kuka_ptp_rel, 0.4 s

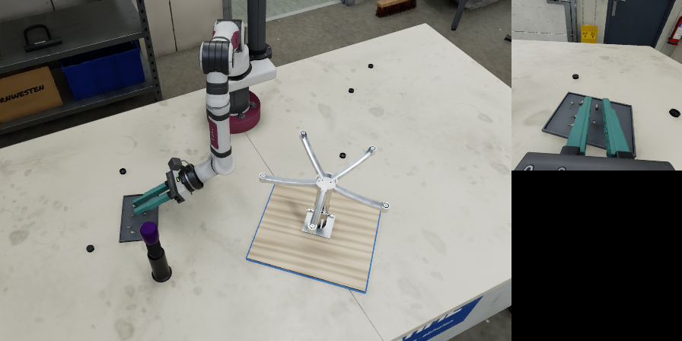R joints 28 60 115 -131 79 -26, 254 -377 44, -13 -92 -38, -99 15 -1, 18. Camera 1041 -421 1014, -59 28 -75, 43 90 0

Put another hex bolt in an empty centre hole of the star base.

PTP_REL {A1 1.30, A2 2.50, A3 -1.37, A4 -2.70, A5 1.07, A6 -0.08}
